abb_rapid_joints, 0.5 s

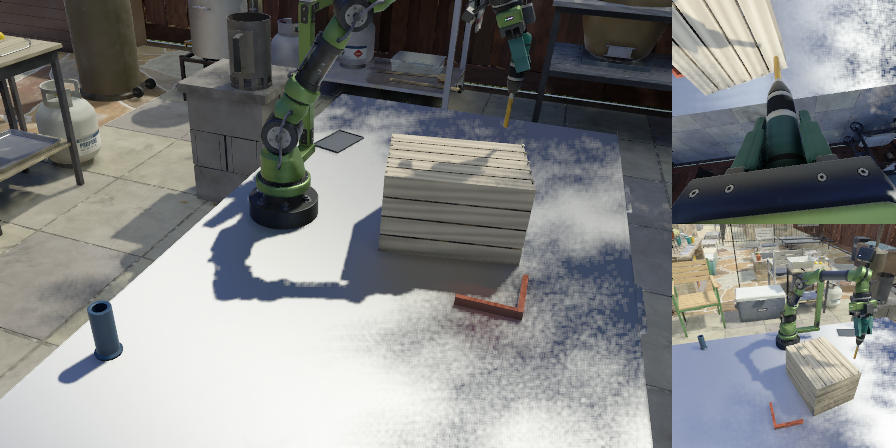R joints -14 24 18 54 -48 98 -4, 489 192 386, 40 3 -92, -5 100 1, 39. Camera 542 -1176 745, -28 81 -51, 94 34 3
MoveAbsJ [-14.1,23.8,18.4,54.2,-47.5,97.9,-3.9], vmax, fine, tool0;
g_MoveTo 38.5;

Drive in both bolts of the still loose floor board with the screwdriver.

MoveAbsJ [-15.8,32.7,16.7,44.4,-49.7,98.4,-3.5], vmax, fine, tool0;
g_MoveTo 0.0;
